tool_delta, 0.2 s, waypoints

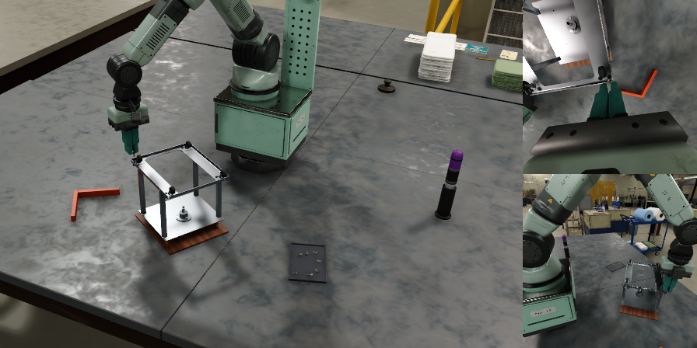R -318 807 1414, 0 100 1, -82 1 -58, 6. Camera 1026, 2 53 85, 100 -4 0

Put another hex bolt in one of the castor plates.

R500500506500500500501
